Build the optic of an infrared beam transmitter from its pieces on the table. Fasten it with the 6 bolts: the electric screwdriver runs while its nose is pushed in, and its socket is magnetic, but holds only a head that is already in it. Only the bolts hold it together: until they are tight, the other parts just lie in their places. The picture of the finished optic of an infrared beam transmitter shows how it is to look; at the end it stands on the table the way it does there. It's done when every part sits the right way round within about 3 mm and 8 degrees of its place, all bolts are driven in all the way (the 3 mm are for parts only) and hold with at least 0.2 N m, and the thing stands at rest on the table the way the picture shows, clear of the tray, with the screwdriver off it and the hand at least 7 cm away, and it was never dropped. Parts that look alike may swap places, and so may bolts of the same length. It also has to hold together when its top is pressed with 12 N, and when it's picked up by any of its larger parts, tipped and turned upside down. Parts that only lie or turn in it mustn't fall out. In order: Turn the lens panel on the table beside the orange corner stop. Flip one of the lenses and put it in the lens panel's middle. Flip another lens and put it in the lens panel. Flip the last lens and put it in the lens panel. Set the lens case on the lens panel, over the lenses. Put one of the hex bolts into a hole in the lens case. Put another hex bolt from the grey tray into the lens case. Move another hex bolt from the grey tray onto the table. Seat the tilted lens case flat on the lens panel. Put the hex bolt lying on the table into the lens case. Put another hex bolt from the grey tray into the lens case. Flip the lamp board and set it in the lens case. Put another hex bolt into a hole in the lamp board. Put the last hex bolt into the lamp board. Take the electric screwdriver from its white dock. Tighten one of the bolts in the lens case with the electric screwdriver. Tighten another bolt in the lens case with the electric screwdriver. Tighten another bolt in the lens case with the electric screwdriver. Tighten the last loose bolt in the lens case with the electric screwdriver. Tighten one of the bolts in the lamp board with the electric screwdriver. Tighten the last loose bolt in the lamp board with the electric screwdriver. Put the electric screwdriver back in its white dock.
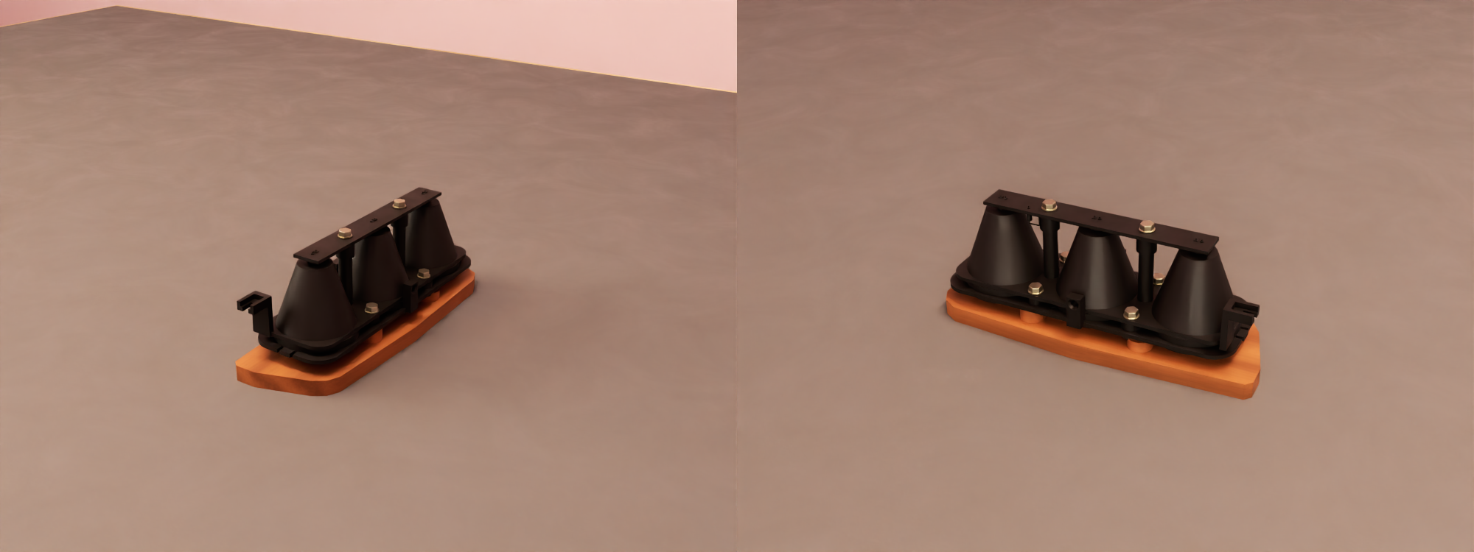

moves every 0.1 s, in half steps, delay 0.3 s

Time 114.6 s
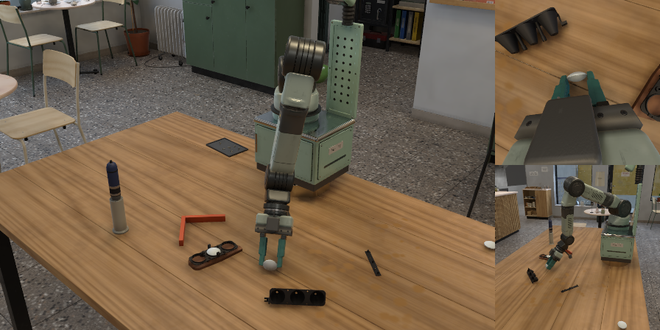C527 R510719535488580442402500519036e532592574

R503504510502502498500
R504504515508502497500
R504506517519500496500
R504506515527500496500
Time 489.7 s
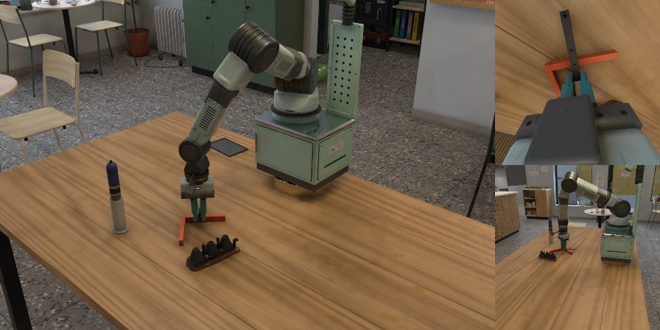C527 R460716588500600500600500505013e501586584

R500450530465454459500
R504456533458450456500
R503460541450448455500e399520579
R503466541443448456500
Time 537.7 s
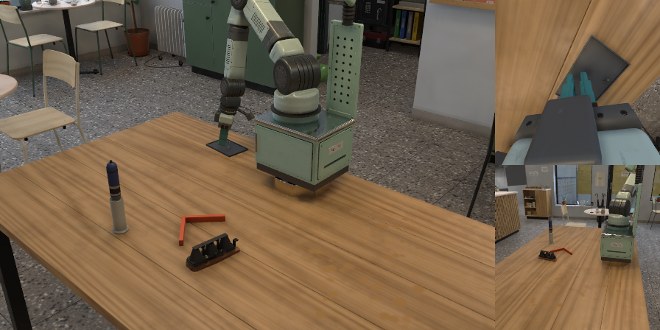C527 R471716724480598502510500599013e498578727

R504476513503446494500
R506478513503432492500
R508484513503424492500
R508490515501420494500
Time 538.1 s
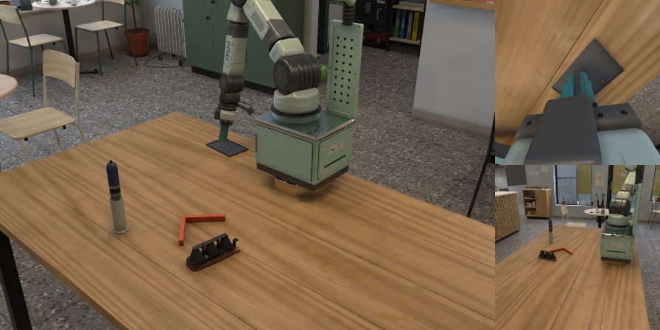C527 R471712725482598499489499599013e498575724

R510496517499420494500
R510498517499422496500e516510516
R510502517498422498500
R511504520496420499500
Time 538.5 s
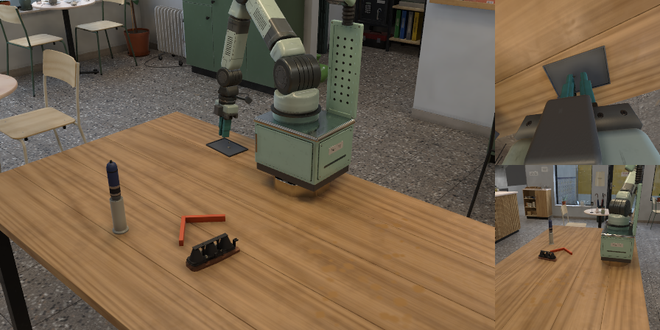C527 R473709728489599492438500579013e501573724

R513510520494420499500
R513516520492422501500
R511520520492428503500
R510522517492440503500
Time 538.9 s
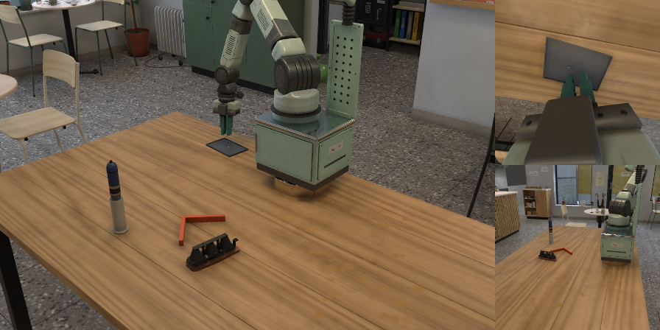C527 R475709732496599487408502540013e505575728

R506520513494456501500
R503518506496474501500
R502512502498486502500
hold
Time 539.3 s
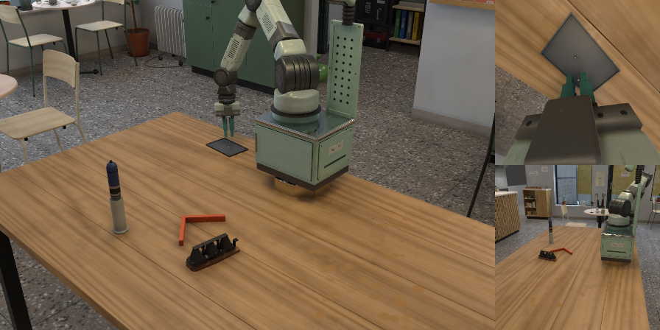C527 R477714736504598480401501486013e512583736

hold
hold
hold
hold
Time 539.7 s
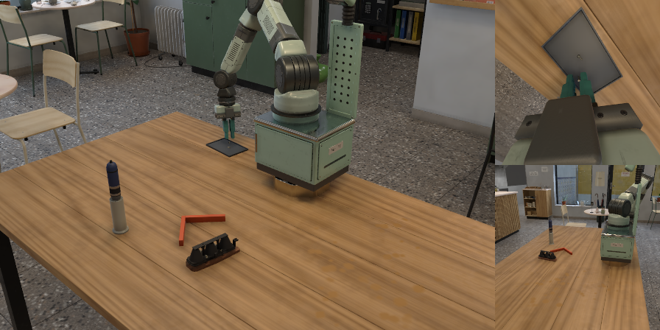C527 R478716737505598479403500476013e513587738

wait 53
R500502502494500497500
R500502500486500496500
R500504500473502492500
R498506500461502491500
R498508502449502489500
R500508502443502488500
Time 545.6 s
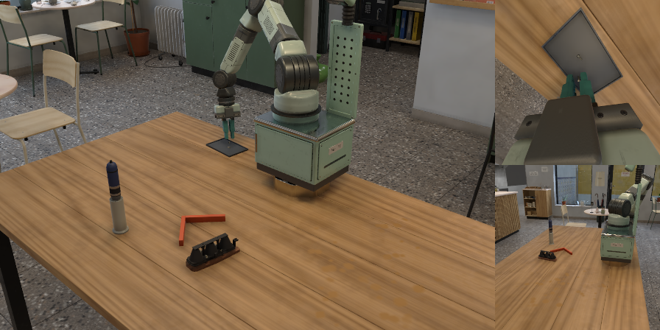C527 R478716737507597475403500477013e514589740

R500508500449502489500
R500510500461500491500
R500510500475500495500
R500508500486500496500
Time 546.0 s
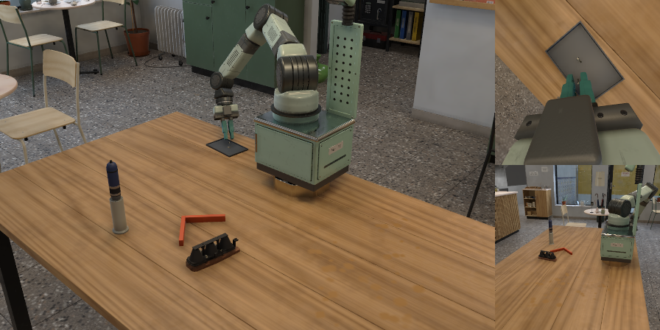C527 R477717737512585449402500478013e518607747

R500506500
R500508500498500500487
hold
R500506500502500500500
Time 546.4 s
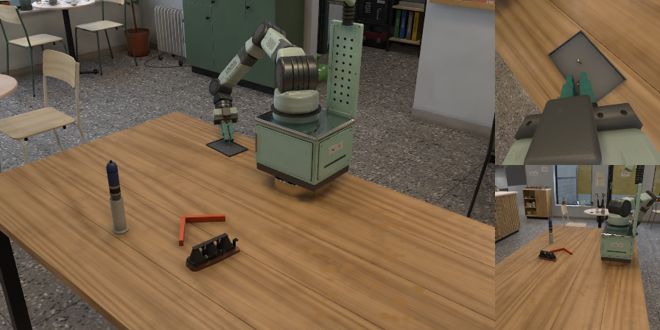C527 R477718737516568429402500478013e516620748

hold
hold
hold
R500500500500500500500
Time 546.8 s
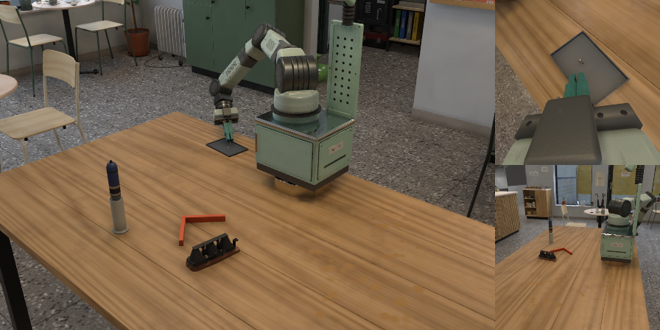C527 R478718737517567428402501478000e516621749

hold
hold
hold
hold
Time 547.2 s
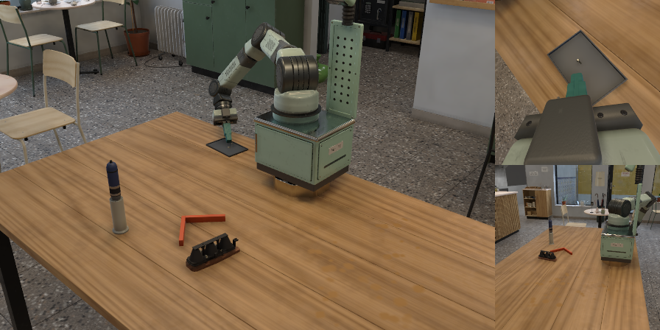C527 R477719737516568428402500478000e516621748

hold
hold
hold
R500500500500500500514
R500500500500500500510
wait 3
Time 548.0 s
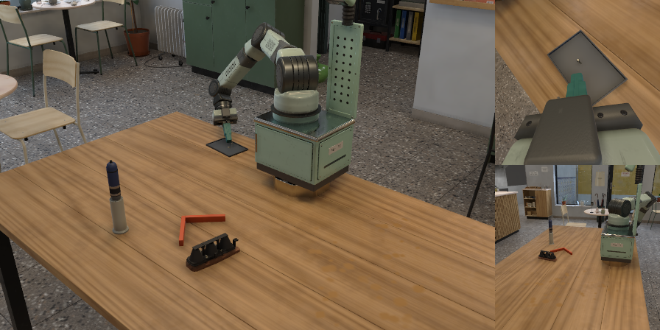C527 R477719737516568428402500478004e516621748

R502498500
R502494500506500501503
R502490500518500504500
R500488500533500507500
R500488498551500511500
R500488498565500515500
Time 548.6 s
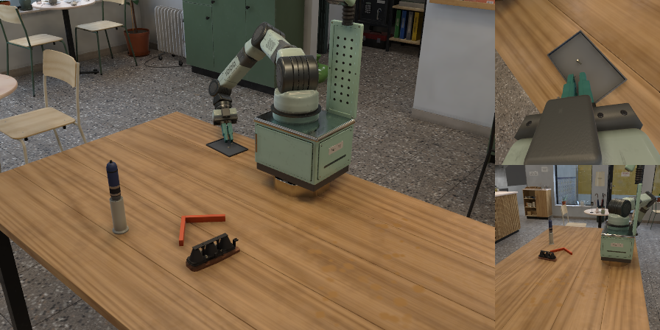C527 R477719737516568429402500478010e516620748

R500488498569500515500
R498490500563500514500
R498492500547500512500
R498494500531500508500
